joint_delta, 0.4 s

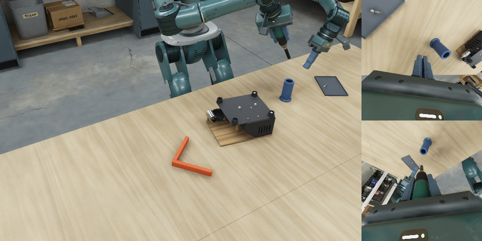R joints 87 26 -72 89 -78 77 -71, 486 15 280, 0 55 -83, -71 -58 -38, 30. L joints 70 50 -74 90 99 -79 49, 485 198 116, -8 -40 -91, 23 -90 38, 3. Torso joints 363. Base. Camera 1260 -852 794, -67 40 -63, 51 86 0

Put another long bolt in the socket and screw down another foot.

R485491493513484475513470 L504496498534521553915498 T501 B500500500
